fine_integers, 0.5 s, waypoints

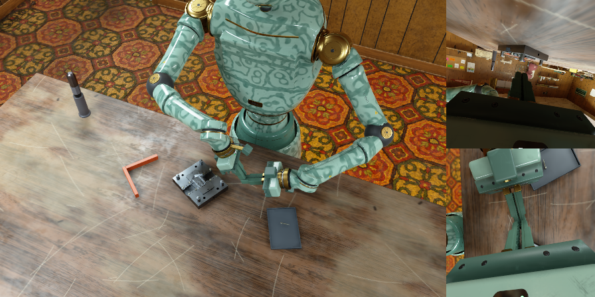R 508 91 101, -9 41 -91, 98 20 0, 6. L 505 102 75, 21 -94 -29, 98 21 0, 2. Base. Camera 1304 407 1279, -57 -27 -77, -41 91 -2
50773,9111,10100,-17526,-21535,-3867,607,50535,10183,7525,12347,15355,-9187,170,0,0,0

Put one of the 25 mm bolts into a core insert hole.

50755,9086,10199,-17528,-21538,-3878,5,50485,10408,7554,12348,15356,-9196,1670,-10,-20,-1
